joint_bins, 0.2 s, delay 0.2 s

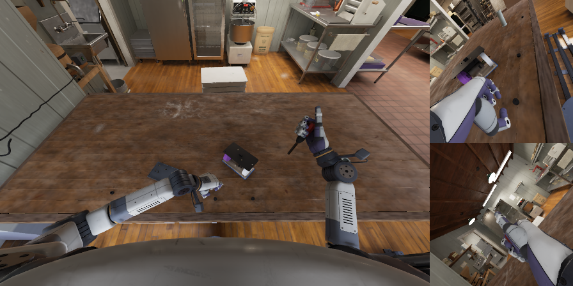R joints -8 17 22 112 110 -37 12, 513 -293 333, 44 87 21, 87 -48 16, 0, tips 68 94 80, 22 40 75, 5 33 61, -12 30 58, -27 40 69. L joints 19 35 -62 114 34 -53 7, 356 12 27, -5 -6 -100, -52 85 -2, 12, tips 17 -28 106, 17 -67 108, 7 -43 74, -10 -40 66, -21 -39 59. Torso joints 756. Base. Head 0 52. Camera 126 0 700, 61 0 -79, 0 -100 0

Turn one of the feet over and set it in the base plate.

128 128 128 128 128 128 128 0 128 128 128 128 128 128 128 128 128 128 128 128 128 128 128 113 118 117 130 62 117 131 33 128 128 128 128 128 128 128 128 128 128 128 128 128 128 128 128 128 128 128 128 128
